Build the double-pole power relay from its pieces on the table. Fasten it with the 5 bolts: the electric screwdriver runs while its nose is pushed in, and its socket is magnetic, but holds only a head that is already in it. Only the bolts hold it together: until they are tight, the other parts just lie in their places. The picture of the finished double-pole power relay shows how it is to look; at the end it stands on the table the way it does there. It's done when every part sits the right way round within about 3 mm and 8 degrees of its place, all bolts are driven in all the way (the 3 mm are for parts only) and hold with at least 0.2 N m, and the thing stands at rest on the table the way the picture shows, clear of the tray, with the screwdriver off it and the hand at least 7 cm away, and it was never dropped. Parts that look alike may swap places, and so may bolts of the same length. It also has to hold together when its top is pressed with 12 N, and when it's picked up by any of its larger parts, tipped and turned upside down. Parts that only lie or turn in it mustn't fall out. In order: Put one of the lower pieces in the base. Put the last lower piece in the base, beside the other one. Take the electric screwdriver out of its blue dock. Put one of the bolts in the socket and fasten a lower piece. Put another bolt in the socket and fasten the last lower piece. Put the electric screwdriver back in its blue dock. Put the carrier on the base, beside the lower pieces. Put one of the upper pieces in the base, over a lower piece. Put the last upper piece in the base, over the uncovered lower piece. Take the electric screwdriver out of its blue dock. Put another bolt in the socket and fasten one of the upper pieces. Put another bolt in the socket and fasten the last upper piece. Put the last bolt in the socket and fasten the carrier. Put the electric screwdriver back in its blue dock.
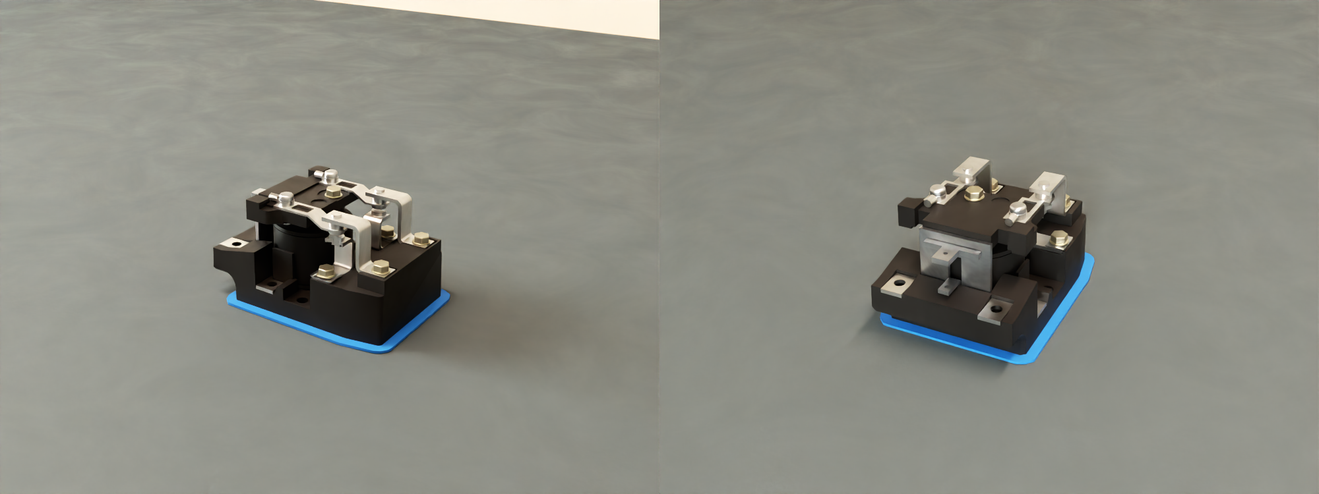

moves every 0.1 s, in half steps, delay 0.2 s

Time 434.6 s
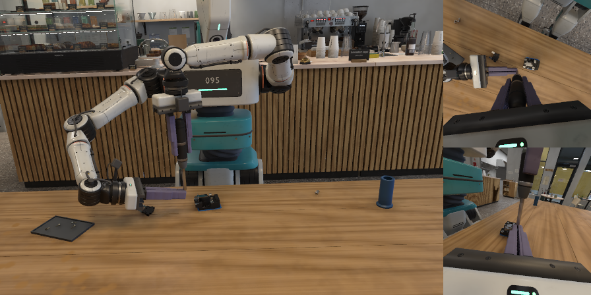C520 R468625494593521531531500405002e378584538 L467593493500600501587500549030e538521516

hold
L497504499
L499500498
L497496499
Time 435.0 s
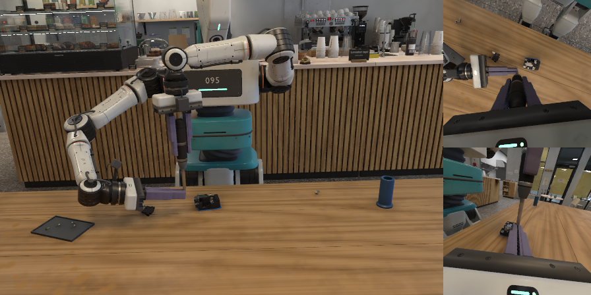C520 R468625494593520531531500405002e378584538 L467593493499600501587500549030e539521516

L499494498
L499494498
hold
R500500500500500500504
